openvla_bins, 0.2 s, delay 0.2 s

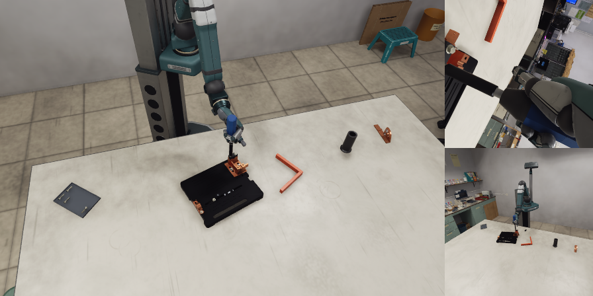R 15 -4 1129, -31 92 -25, 94 26 -22, 0, tips 65 96 79, 21 33 81, 5 27 67. Base. Camera 1047, 0 -65 -76

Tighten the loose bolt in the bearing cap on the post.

128 128 128 128 128 128 0 128 128 128 128 128 128 128 128 128 128 128 128
